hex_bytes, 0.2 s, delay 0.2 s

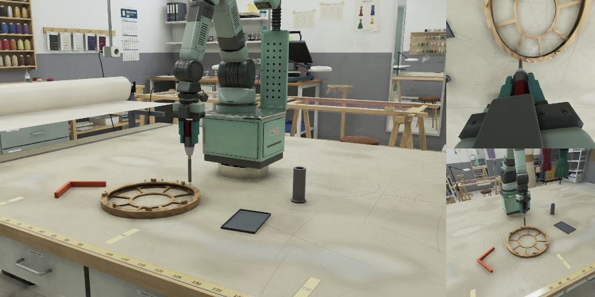R -112 285 1432, -1 100 0, -94 -1 35, 32. Camera 465, 0 22 98, 100 0 0

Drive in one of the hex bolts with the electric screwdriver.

7FC7F4815800800800FFF
